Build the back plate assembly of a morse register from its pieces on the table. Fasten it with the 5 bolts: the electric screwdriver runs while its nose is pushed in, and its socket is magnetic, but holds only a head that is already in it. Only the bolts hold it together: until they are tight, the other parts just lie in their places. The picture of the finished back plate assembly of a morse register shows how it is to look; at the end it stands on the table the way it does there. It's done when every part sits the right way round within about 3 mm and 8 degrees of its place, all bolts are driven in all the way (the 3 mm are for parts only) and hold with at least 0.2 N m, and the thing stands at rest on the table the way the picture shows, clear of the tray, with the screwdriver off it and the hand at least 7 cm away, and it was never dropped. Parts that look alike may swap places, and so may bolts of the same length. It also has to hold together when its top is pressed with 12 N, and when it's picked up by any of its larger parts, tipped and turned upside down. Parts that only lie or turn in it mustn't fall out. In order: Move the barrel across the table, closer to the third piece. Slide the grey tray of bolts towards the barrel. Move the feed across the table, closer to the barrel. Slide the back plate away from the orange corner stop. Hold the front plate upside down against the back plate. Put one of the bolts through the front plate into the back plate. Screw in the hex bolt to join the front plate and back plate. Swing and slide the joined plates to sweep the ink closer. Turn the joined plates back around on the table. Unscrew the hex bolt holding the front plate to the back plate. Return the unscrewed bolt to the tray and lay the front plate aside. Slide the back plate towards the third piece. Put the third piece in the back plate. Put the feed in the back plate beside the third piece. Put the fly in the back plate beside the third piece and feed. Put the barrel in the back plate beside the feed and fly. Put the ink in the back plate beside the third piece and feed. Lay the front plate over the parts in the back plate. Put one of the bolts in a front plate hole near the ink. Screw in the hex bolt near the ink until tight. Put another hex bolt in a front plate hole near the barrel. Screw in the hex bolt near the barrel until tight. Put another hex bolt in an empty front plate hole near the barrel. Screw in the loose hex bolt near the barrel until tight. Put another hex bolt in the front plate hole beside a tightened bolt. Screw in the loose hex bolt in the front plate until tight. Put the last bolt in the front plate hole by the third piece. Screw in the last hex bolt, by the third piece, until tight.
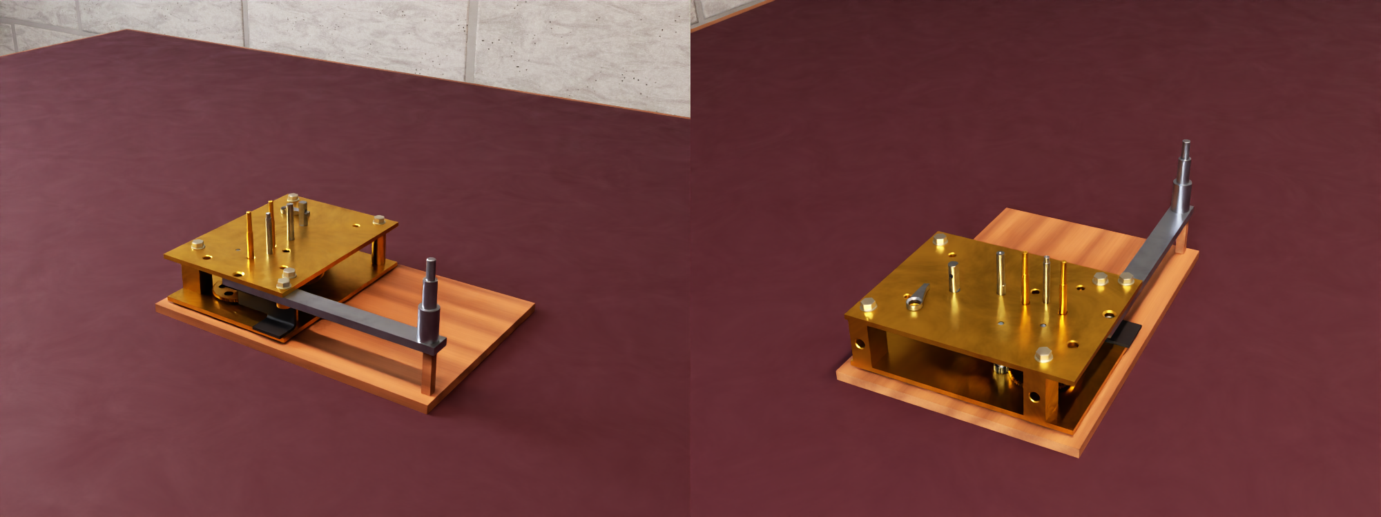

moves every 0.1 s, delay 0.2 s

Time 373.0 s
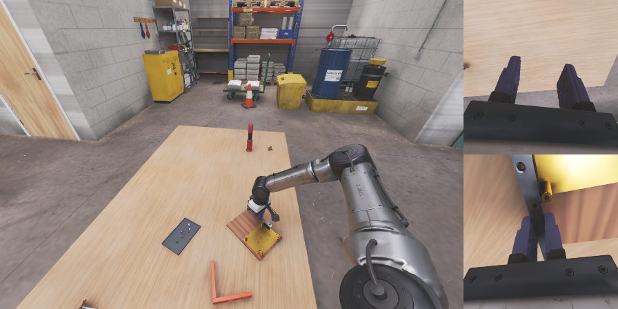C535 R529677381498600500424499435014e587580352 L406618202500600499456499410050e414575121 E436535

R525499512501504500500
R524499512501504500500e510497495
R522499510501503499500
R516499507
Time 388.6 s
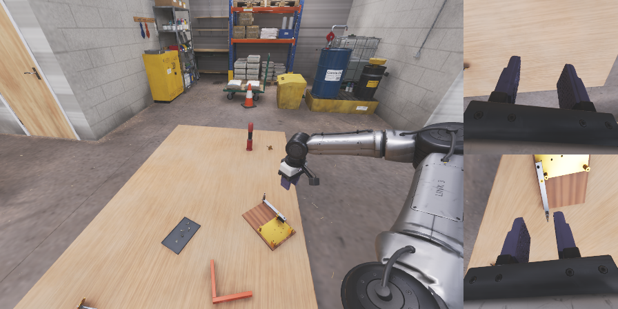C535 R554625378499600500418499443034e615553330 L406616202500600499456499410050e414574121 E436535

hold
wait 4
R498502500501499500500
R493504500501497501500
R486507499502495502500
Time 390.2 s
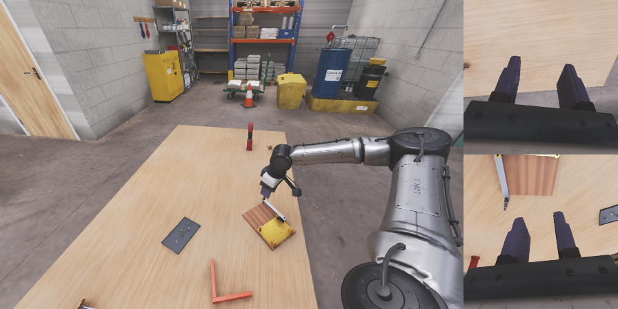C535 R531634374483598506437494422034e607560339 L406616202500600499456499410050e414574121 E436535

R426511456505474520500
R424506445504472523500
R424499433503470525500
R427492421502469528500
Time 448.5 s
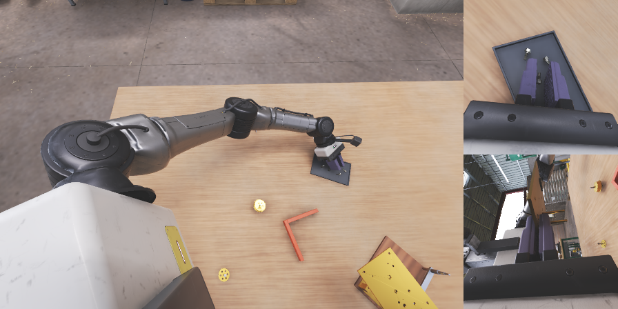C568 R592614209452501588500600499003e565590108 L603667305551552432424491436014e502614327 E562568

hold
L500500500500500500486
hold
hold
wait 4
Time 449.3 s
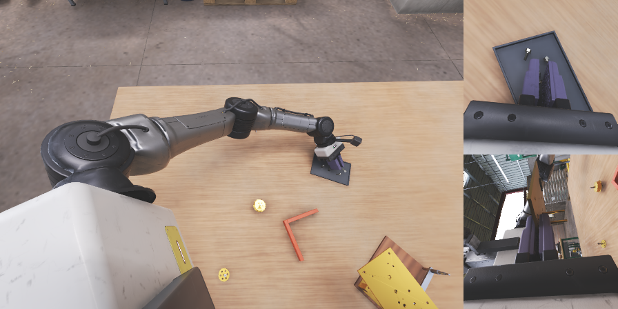C568 R592614209452501588500600499003e565590108 L603667305551553432424491436008e503614327 E562568

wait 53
L500497500
L500491499
L499482500
L499474501
L500469500
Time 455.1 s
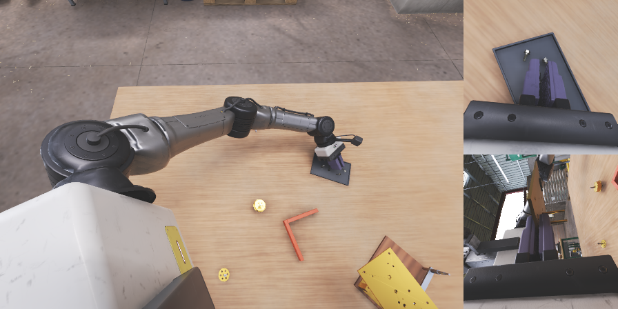C568 R592614209452501588500600499003e565590108 L603666305551553432424491436008e502613328 E562568

L500468500
L500471500
L500479500
L500488500
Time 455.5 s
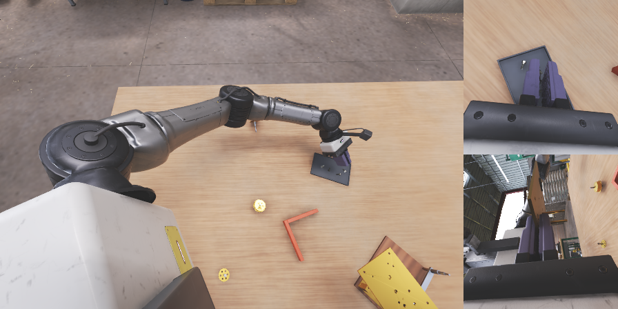C568 R592614209452501588500600499003e565590108 L602653305551553432424492436008e499609335 E562568

L501495499
hold
hold
L500500500
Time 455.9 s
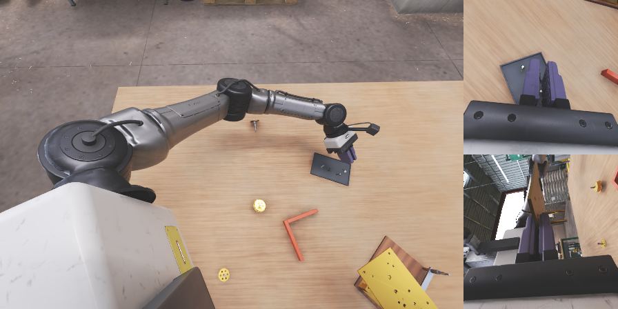C568 R592614209452501588500600499003e565590108 L602647305551553432424491436008e498606337 E562568

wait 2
B499499500
B496492500
B490480500
B483466500
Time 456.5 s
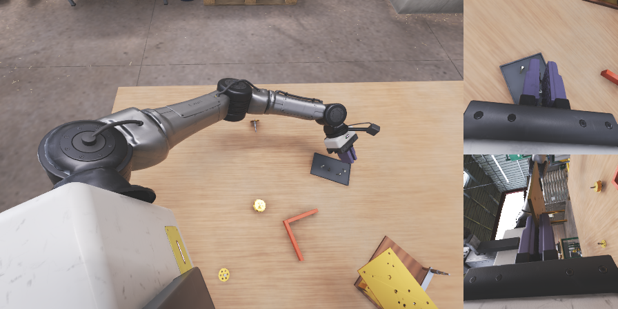C568 R592614210452501588500600499003e565590108 L602647305551553432424491436008e498606337 E562568

B478455500
B475449500
B473447500
B474450500
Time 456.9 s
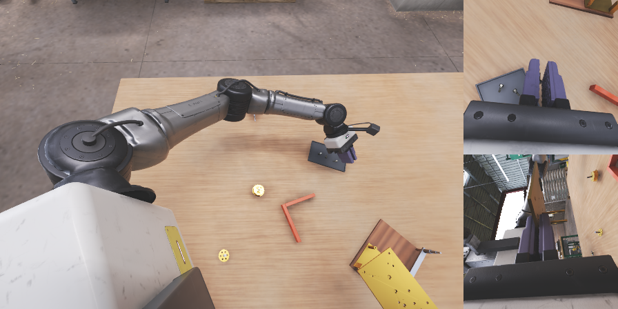C568 R592614209452501588500600499003e565590111 L602647305551553432424491436008e498606340 E562568

B478456500
B483465500
B489477500
B495491499
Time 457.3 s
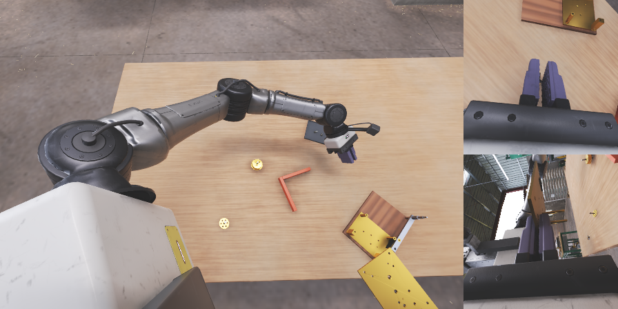C568 R592614209452501588500600499003e565590110 L602648305551552432424491436008e498606340 E562568

B500499491
B501501478
B500501462
B500500448
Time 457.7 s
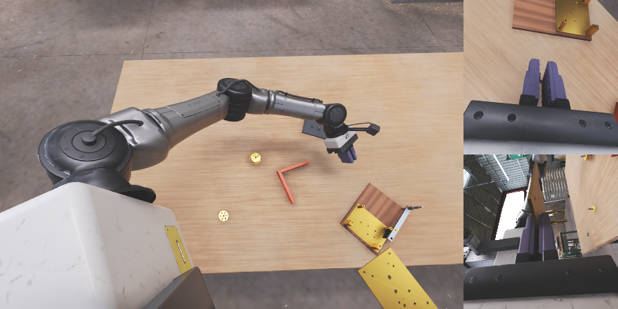C568 R591614210452501588500600499003e566590108 L602647305551553432424491436008e497606337 E562568

B500499438
B500499431
B500500429
B500500430
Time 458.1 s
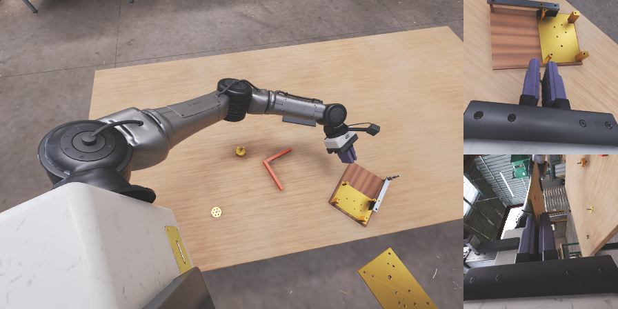C568 R592614209452501588500600499003e567590110 L602647305551552432424491436008e495606338 E562568

B500500435
B500500443
B500500455
B500500470
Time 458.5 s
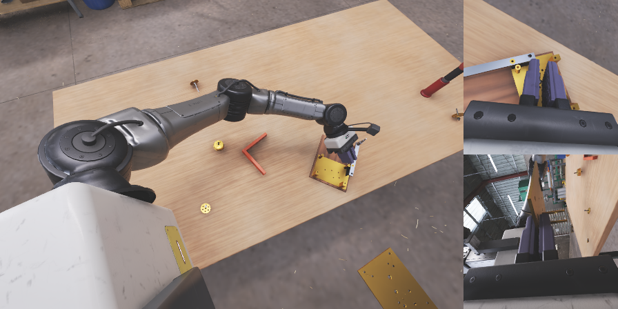C568 R592614209452501588500600499003e567590110 L602647305551553432424491436008e496606338 E562568

B500500486
hold
hold
hold
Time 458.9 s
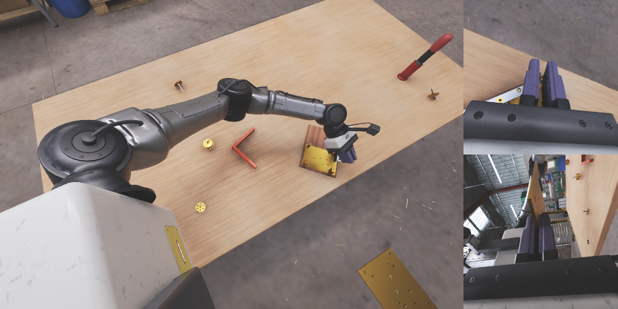C568 R592614209452501588500600499003e565590108 L602647305551553432424491436008e498606337 E562568

hold
hold
hold
hold
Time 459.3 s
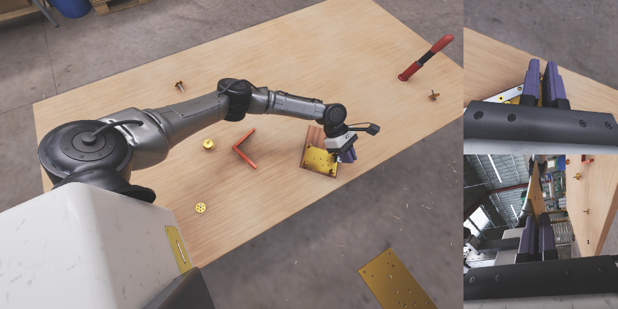C568 R592614209452501588500600499003e565590108 L602647305551553432424491436008e498606337 E562568

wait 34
R500500501 L499500500
R498503508 L494499500502504501500
R496507517 L488498499505508503500
R495511527 L483498500509514504500
R494515534 L482499500512519505500
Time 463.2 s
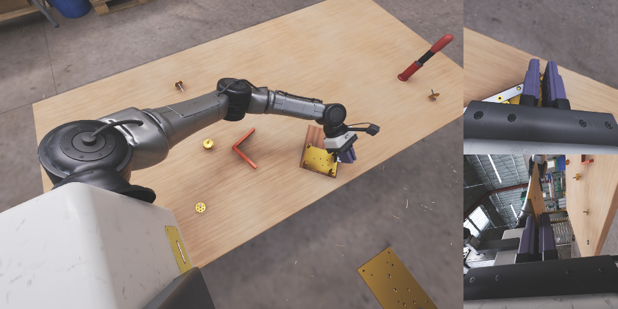C568 R591614211452501588500600499003e565591108 L601647305550553432422492437008e498606338 E562568

R494516538 L482501500514522505500
R494516538 L482502499516523505500
R493516538 L481502500517524505500
R492517538501501500500 L481501501516524505500
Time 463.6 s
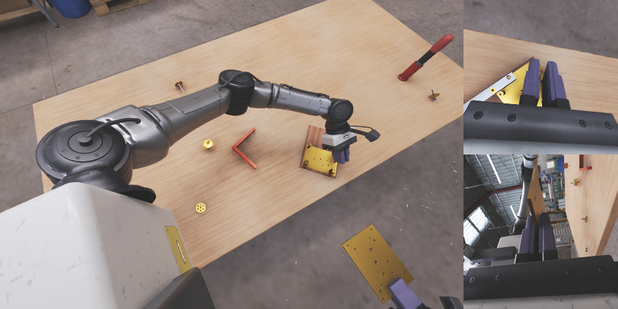C568 R589621224452501588500600499003e569599117 L594647304528567432410495458008e500600339 E562568

R492517538 L483501501516524503500e511482498
R491517537 L484501501517524501500
R491517537 L485501502517524498500
R491516538 L485501503516524497500
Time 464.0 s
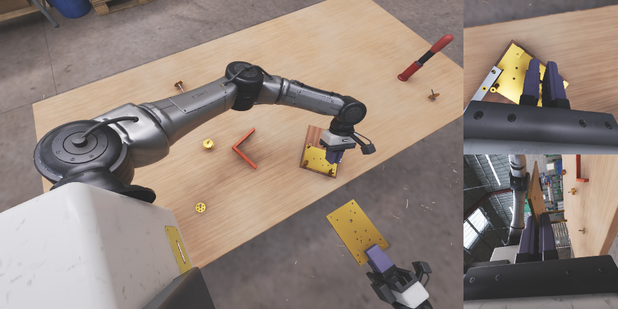C568 R585628240453501588500600499003e572607129 L586648304502583445401496490008e505593339 E562568

R491517538 L485501503516524496500
R492518538501501501500e502514534 L485501502516524495500
R493518538 L485501502515523494500
R494518537 L486500502514523493500
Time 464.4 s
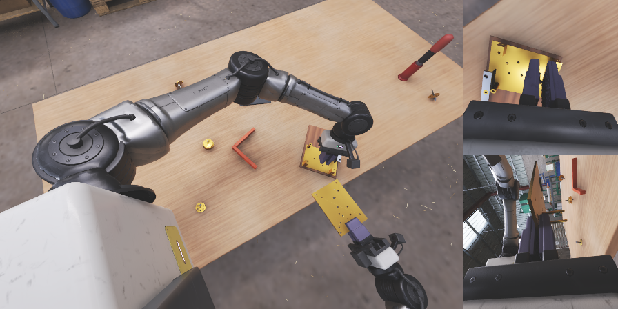C568 R581636257453501588500600499003e573615143 L579649305490595469403498525008e506587340 E562568

R494518533 L487500503513523491500e493487510
R494518527 L488499502512524489500
R495518522 L489499498510524488500
R495518518 L489499497509524487500
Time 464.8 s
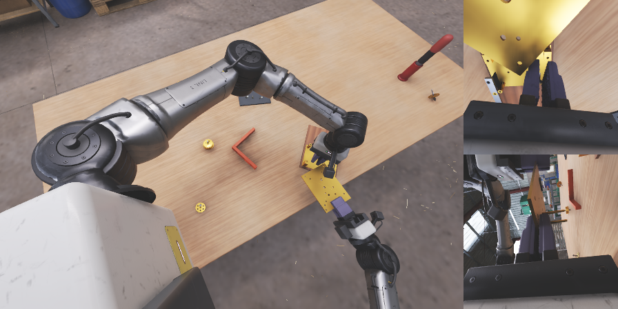C568 R579644272453500588500600500003e573621158 L573649307494600494417498556008e503582343 E562568

R493520517 L491497493508523487500
R492521517 L492497493507520488500
R493519515 L495497492504516491500
R495516513 L497497491502512494500
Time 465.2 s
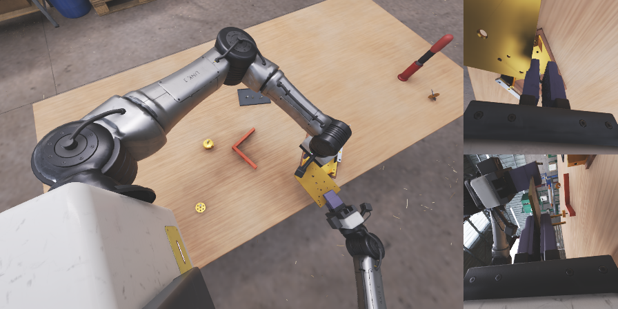C568 R577651278453498588499600502006e570626166 L567650308512599510442499581008e497580349 E562568

R496510511 L500497491500507496500
hold
L502499492
hold
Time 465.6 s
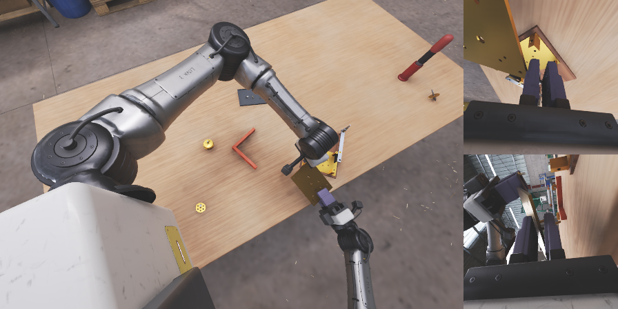C568 R576658280453497588500600503013e567629171 L565649308523596514456498590008e494579351 E562568

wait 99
R498498507
R498496506
R498494506
R498493505
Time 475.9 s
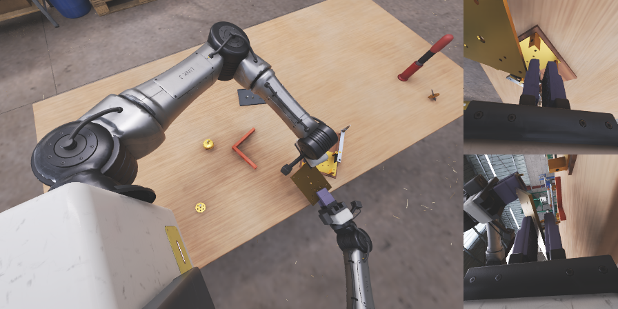C568 R576659281453498588499600502013e567629171 L565649308524596514456498590008e493579352 E562568

R498493505
R498493506
R498493506
R498493506
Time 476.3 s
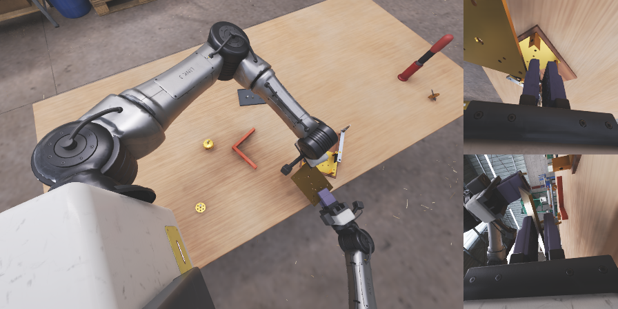C568 R576657280453498588499600502012e567628169 L565649308524596514456498590008e493579352 E562568

R497493506
R497494505
R498495505
R499496504
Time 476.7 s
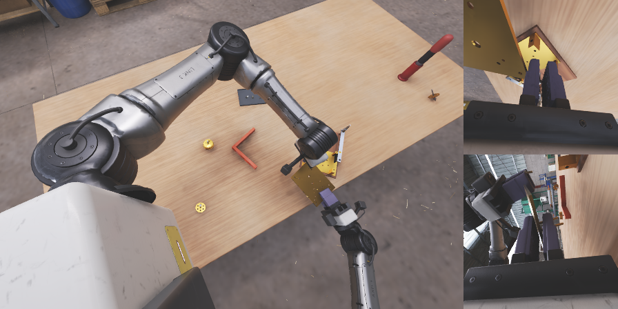C568 R576654280453498588499600502009e568627168 L565649308524596514456498590008e493579352 E562568

R499497503
R499499502
R500500501
R501501500
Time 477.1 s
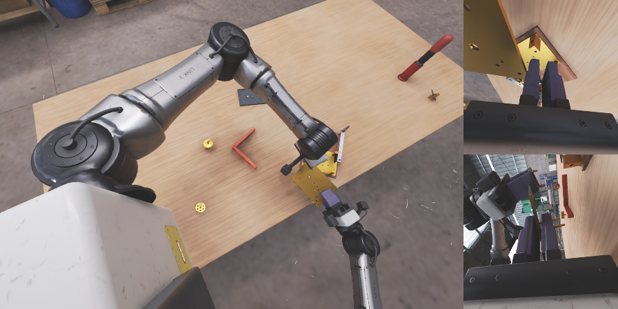C568 R576652279453498588499600502007e569626167 L565649308524596514456498590008e494579351 E562568

R502501499
R503502498
R503502498
hold
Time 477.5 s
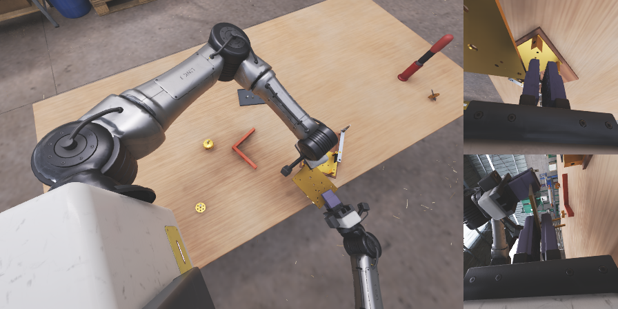C568 R577652278453497588499600502007e569626166 L565649307524596513456499590008e494579351 E562568

R500502500
hold
L501499500500500500500
hold
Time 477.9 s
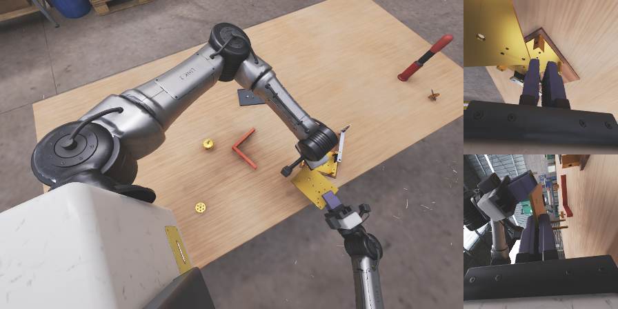C568 R577653277453499588499600501003e569626165 L565649306524596512457499590008e494579351 E562568

hold
hold
hold
hold
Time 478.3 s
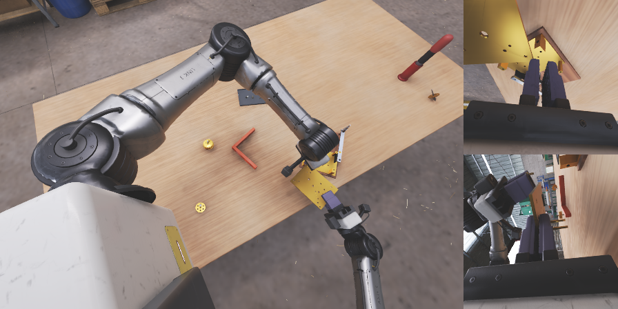C568 R577653277454500589500600500003e570625165 L566649306524596512457499590008e494579351 E562568

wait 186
R500504500
R500508500
R500510501501501501500
R500510503500502501500
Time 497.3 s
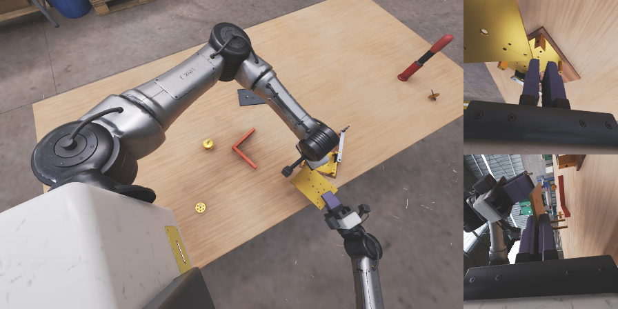C568 R577654277454500589500600500003e570626165 L566649306524596512457499590008e494579351 E562568

R501508507500504500500
R502504511500507500500
R502502514501509500500 L500500501
R501502514501509500500
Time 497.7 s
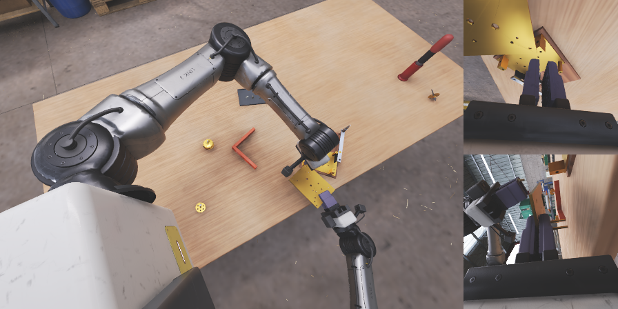C568 R578658279458501591500600499003e568628167 L566649306524596512457499590008e494579351 E562568

R501503510501506501500
R501503506500503501500
R501504502500502500500
R500505501
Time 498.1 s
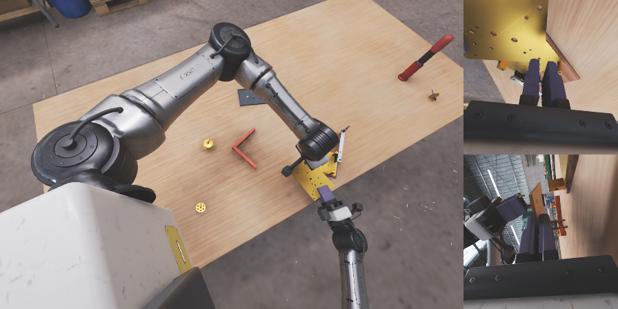C568 R578659284468500595500600500003e565631169 L566649306524596512457499590008e494579351 E562568

hold
hold
hold
hold
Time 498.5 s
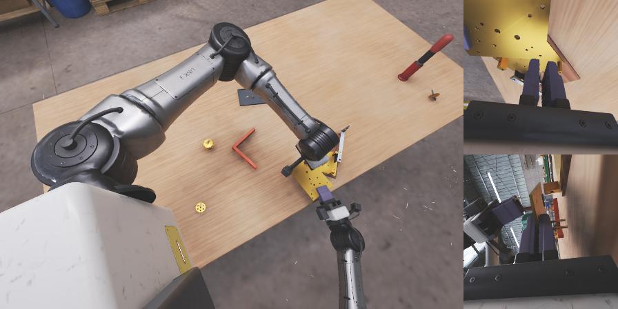C568 R578661284469501595500600499003e564632170 L566649306524596512457499590008e494579351 E562568

hold
R500500500
L500500500
hold
hold
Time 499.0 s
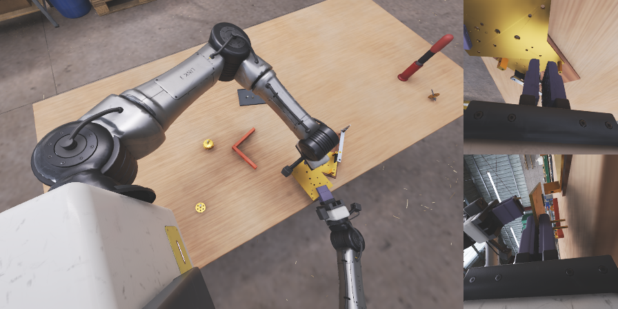C568 R578661284469501595500600499003e564632170 L566649306524596512457499590008e494579351 E562568

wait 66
R500501500
hold
R500501500
R501501500
R501501500
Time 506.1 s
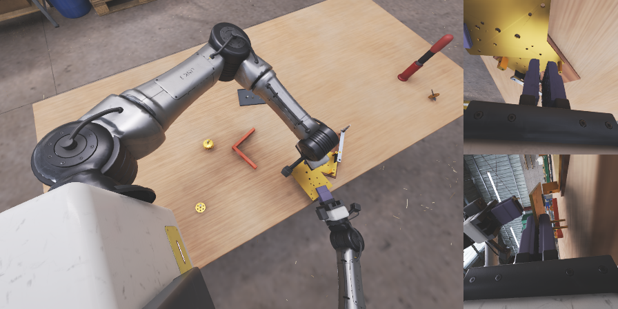C568 R578662284469501595500600499003e563632170 L566649306524596512457499590008e494579351 E562568

hold
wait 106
R500500500
hold
hold
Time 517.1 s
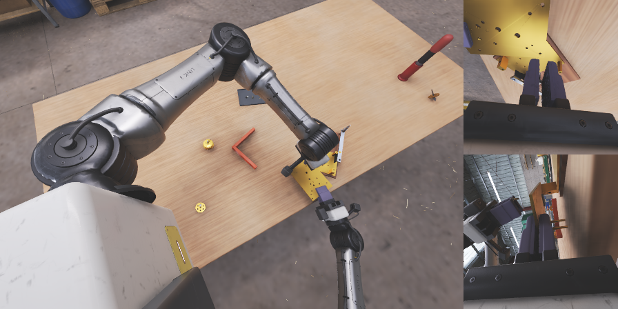C568 R578662284469501595500600499003e563632170 L566649306524596512457499590008e494579351 E562568

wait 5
R501500500
hold
hold
hold
